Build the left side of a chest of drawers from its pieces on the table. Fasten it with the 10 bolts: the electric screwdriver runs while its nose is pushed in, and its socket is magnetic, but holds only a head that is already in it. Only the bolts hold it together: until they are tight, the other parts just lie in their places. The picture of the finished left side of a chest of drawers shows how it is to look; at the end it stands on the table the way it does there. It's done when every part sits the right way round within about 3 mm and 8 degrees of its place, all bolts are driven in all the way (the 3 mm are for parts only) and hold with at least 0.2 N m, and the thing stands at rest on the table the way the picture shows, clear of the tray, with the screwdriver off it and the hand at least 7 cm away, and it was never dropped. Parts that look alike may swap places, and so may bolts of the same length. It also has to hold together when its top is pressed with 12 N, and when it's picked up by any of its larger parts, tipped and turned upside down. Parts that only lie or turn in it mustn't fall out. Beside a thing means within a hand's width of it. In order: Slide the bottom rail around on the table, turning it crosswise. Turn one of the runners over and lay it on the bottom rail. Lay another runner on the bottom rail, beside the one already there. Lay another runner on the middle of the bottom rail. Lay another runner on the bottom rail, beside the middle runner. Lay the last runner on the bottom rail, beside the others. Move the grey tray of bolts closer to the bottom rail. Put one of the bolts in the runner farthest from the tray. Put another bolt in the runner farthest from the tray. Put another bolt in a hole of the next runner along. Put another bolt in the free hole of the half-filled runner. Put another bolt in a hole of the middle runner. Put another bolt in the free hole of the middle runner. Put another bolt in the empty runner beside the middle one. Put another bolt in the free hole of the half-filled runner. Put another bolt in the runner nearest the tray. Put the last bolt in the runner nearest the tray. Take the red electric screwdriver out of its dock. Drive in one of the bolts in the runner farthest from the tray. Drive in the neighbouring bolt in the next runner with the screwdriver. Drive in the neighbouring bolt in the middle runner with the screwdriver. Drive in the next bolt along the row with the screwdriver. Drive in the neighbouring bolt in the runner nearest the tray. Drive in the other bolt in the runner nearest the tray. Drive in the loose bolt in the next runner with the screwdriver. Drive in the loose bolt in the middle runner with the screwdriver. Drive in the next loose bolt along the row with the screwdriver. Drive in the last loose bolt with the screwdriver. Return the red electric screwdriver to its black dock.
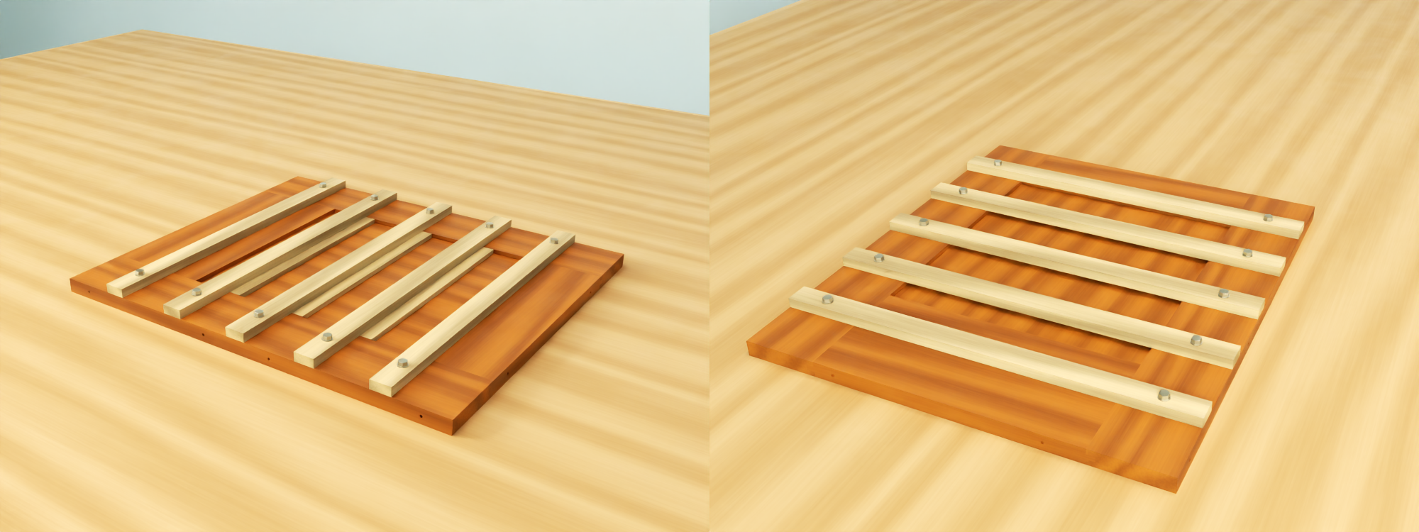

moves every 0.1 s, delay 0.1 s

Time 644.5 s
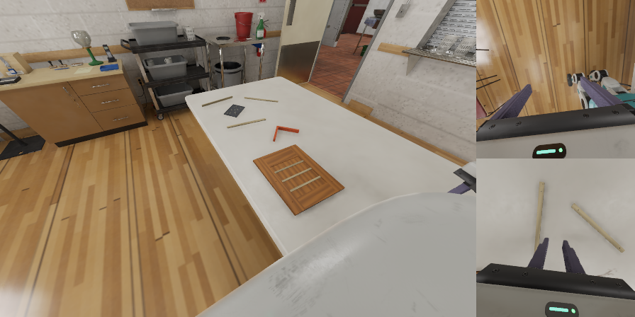C545 R659625310501600501517501402036e629536244 L383552244501600501589498546128e388498170 E472546

R497530534
R497530530
R498525519e499512522
R499520508501500499500 Le500500500
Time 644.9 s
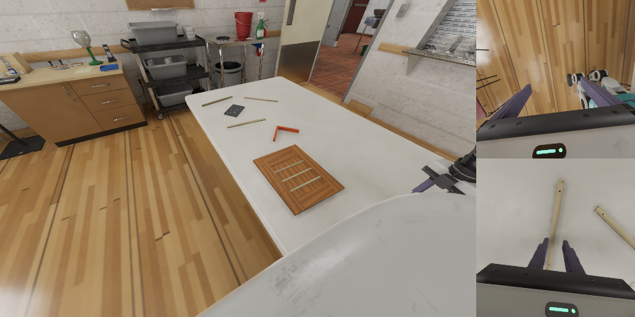C545 R657638324500600501517501402036e630542262 L383551244501600502589498547128e388498170 E472546

R500516501e499506505
R500512500
R500509500
R500505500
